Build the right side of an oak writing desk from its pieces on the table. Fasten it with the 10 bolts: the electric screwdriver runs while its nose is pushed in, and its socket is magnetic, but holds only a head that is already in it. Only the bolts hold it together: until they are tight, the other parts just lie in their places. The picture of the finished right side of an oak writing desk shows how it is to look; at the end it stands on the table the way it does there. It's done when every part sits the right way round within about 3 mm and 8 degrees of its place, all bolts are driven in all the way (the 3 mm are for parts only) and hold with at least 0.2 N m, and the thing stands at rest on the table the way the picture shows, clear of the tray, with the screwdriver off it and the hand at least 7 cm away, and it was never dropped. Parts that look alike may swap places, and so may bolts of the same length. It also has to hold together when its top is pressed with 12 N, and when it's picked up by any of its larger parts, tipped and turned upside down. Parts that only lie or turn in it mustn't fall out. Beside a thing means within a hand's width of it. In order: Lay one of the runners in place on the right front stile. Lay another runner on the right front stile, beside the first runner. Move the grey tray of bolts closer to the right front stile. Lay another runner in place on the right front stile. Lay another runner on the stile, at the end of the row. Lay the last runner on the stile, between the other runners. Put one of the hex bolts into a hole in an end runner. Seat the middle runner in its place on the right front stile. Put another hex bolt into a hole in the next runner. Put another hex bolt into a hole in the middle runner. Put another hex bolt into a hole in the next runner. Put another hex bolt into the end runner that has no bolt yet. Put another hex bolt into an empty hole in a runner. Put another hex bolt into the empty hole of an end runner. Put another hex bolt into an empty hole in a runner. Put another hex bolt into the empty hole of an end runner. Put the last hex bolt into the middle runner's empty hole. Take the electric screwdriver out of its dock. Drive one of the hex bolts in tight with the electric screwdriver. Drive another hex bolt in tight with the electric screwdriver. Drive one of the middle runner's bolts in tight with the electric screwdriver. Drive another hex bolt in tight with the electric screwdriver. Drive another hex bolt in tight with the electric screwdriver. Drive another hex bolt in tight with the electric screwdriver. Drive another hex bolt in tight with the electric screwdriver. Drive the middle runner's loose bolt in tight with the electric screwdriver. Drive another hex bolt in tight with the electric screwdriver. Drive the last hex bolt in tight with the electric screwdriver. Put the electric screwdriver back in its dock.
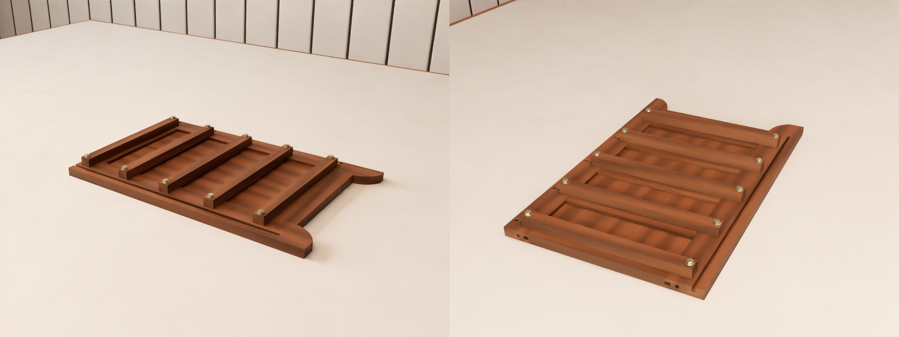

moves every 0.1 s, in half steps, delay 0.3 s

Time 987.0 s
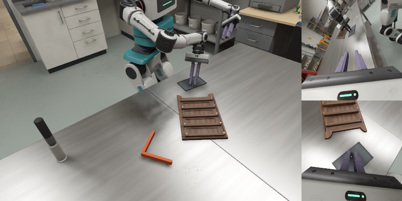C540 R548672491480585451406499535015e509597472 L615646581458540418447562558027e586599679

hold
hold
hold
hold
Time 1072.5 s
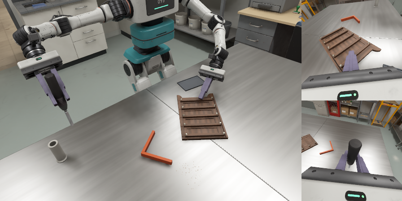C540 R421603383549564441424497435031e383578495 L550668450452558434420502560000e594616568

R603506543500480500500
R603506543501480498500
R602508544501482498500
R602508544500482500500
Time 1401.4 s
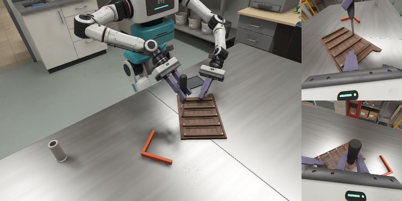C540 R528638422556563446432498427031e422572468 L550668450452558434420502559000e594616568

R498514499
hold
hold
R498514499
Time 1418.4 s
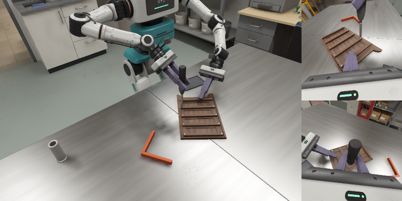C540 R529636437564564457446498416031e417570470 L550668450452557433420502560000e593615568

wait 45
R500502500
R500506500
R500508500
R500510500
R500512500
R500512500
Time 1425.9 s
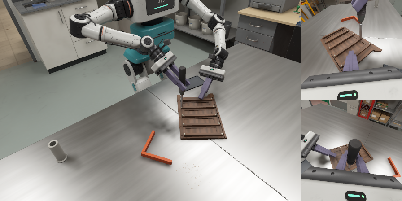C540 R529637437564563457446498416031e416571470 L550668450452557433420502559000e593615568

hold
hold
R498516499
hold
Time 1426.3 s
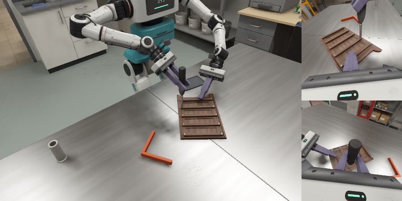C540 R529637437564563457446498416031e416571470 L550668450452557433420502559000e593615568

hold
R498516499
hold
hold
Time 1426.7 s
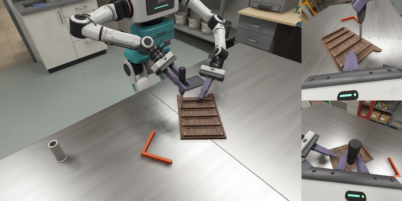C540 R529638437564563457446498416031e417572470 L550668450452557433420502559000e593615568

R498516499
hold
R498516499
hold
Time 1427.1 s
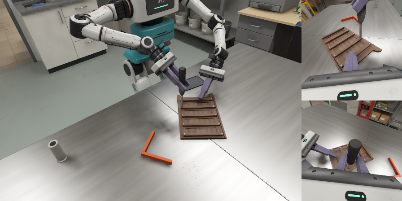C540 R529638437564563457446498416031e417572470 L550668450452557433420502559000e593615568

hold
hold
R498516499
hold
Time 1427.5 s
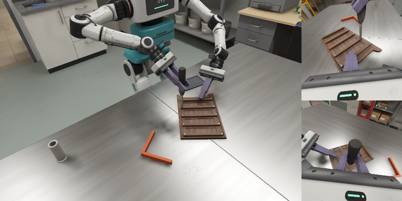C540 R529638437564563457446498416031e417572470 L550668450452557433420502559000e593615568

R498516499
hold
R498516499
hold
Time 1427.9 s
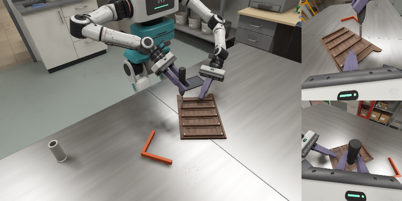C540 R529638437564563457446498416031e417572470 L550668450452557433420502559000e593615568

R498516499
hold
hold
R498516499
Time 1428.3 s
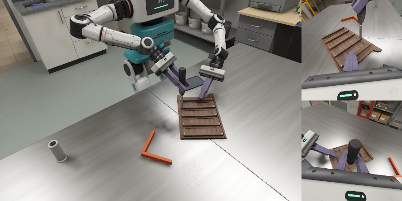C540 R529638437565563457446498416031e417572470 L550668450452557433420502559000e593615568

hold
hold
hold
hold
hold
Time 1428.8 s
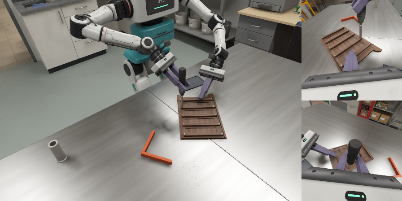C540 R529638437564563457446498416031e417572470 L550668450452557433420502559000e593615568

hold
hold
hold
hold
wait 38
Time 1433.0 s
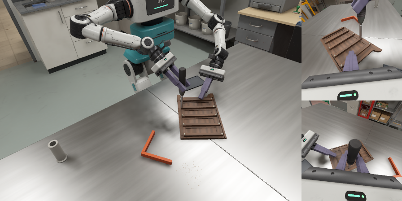C540 R529638437564563457446498416031e417572470 L550668450452557433420502559000e593615568

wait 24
R498514499
R498502499
R497486498e498484503
R497476498
R499460502502498501500
R503466521500492500500
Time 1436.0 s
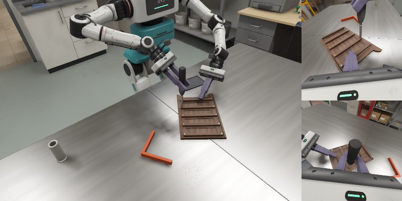C540 R529637437564564457446498416031e416571470 L550668450452557433420502559000e594616568

R505480541500486500500
R504490550500484500500
R505498553500482500500
R505508545500484500500e493498503
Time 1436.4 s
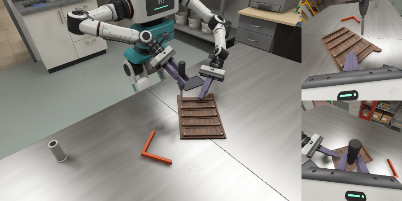C540 R529630442566564461451498413031e414568471 L550668450452557433420502560000e594616568

R503516530502488501500
R502516515
R500518504
R502510501
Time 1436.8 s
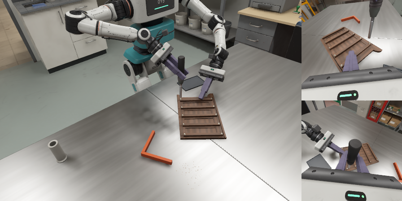C540 R530631452570564469461498408031e412567472 L550668450452557433420502560000e594615568

R501504498
hold
hold
hold
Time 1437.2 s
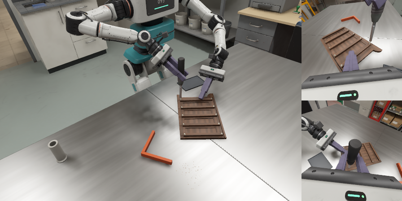C540 R530634453570564470462499408031e413569472 L550668450452557433420502560000e594616568

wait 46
R501502498
R501504498
R501506498
R500508500
R500508500
R500504500
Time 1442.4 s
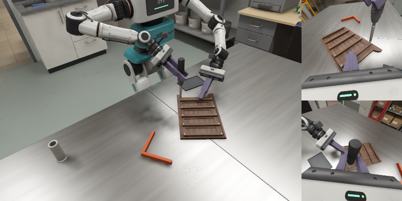C540 R530634452570564470462499408031e413569472 L550668450452557433420502560000e594616568

R498504499500500500500
hold
hold
hold
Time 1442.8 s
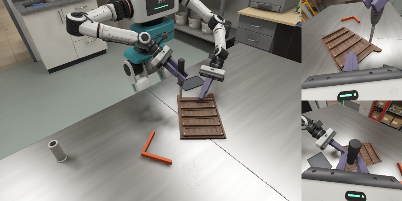C540 R530635453570564470462499408031e412570472 L550668450452557433420502560000e594616568

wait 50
R501508498
R501510498
R501510498
R501512498
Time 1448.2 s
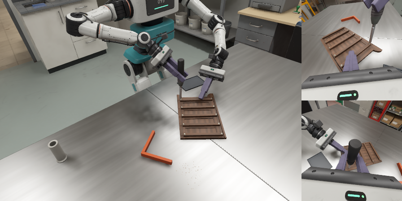C540 R530635453571564470462499408031e412570472 L550668450452557433420502559000e594616568

R501512498
R501512498
hold
hold
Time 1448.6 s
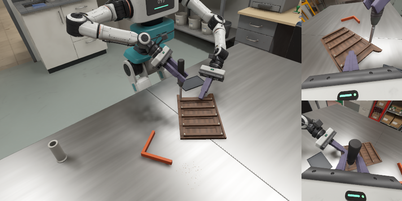C540 R530636453571564470462499408031e413570472 L550668450452557433420502559000e594616568

R498510496
R501506498
R501504498
R500502500
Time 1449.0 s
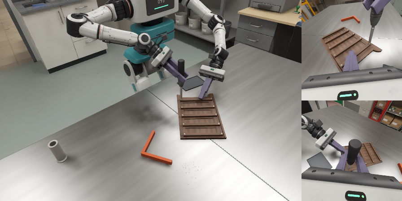C540 R530636453571563469462498408031e413571472 L550668450452557433420502560000e594616568

hold
hold
hold
hold
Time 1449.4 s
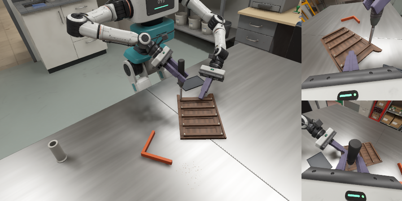C540 R530636453571564469462498408031e413570472 L550668450452557433420502560000e594616568

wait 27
R501504498
hold
hold
hold
hold
hold
hold
hold
hold
hold
hold
hold
hold
hold
hold
hold
R501506498
R500510500
R498514499
R498516499
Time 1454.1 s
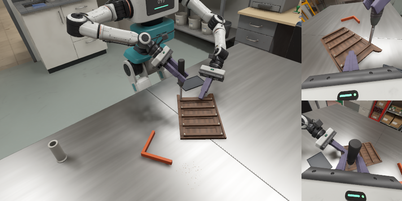C540 R530636453571564469462498408031e413570471 L550668450452557433420502560000e594616568

R499518497
hold
hold
hold
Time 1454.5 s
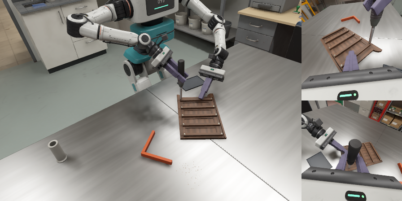C540 R530637453571563469462498408031e413571471 L550668450452557433420502560000e594616568

R498516499
hold
R499516497
hold
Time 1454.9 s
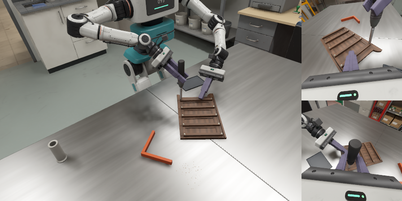C540 R530637453571563469462498408031e413571471 L550668450452557433420502560000e594616568

R499516497
hold
hold
R498516499
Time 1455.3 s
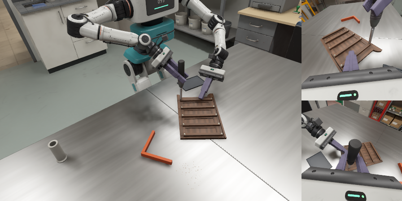C540 R530637453571563469462498408031e413571471 L550668450452557433420502560000e594616568

hold
hold
R499516497
hold
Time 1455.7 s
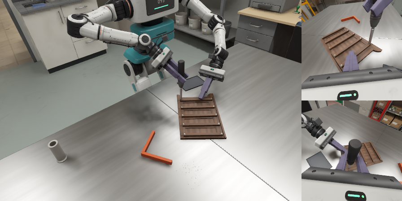C540 R530637453571563469462498408031e413571471 L550668450452557433420502560000e594616568

hold
hold
hold
hold
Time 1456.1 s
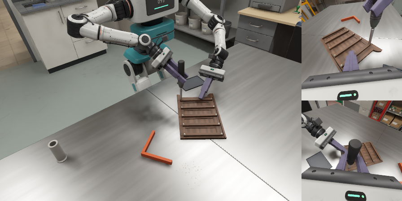C540 R530637453571563469462498408031e413572471 L550668450452557433420502560000e594616568

R499516497
hold
hold
hold
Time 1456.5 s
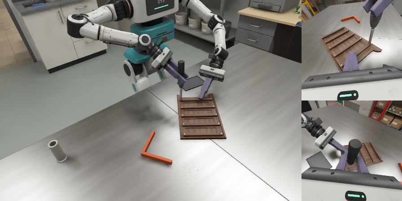C540 R530638453571563469462498408031e413572471 L550668450452557433420502560000e594616568

hold
hold
hold
hold
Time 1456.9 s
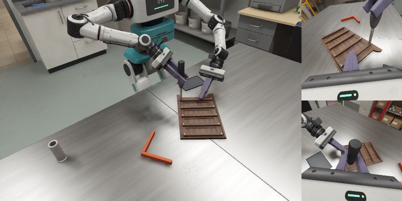C540 R530638453571564469462498408031e413572471 L550668450452557433420502560000e594616568

hold
hold
R499514497
hold
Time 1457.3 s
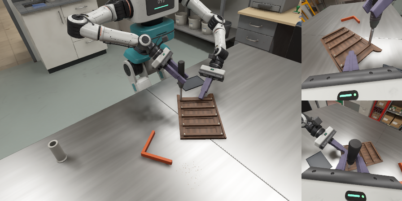C540 R530638453571564469462498408031e413572471 L550668450452557433420502560000e594616568

R500514500
hold
R500514500
hold
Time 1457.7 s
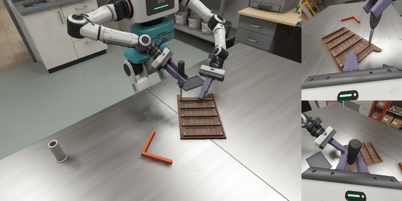C540 R530638453571564469462498408031e413572471 L550668450452557433420502560000e594616568

R498516499
hold
hold
hold
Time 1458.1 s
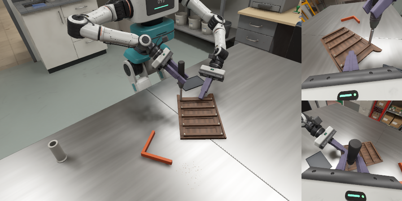C540 R530638453571564469462498408031e413572471 L550668450452557433420502560000e594616568

hold
hold
R498514496
hold
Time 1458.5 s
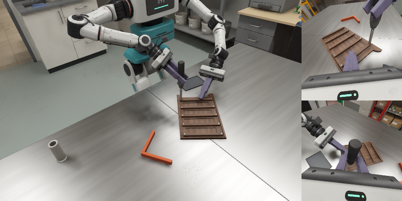C540 R530638453571563469462498408031e413572471 L550668450452557433420502560000e594616568

hold
hold
hold
hold
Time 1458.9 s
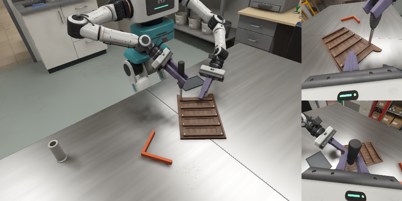C540 R530638453571563469462498408031e413572471 L550668450452557433420502560000e594616568

hold
hold
hold
hold
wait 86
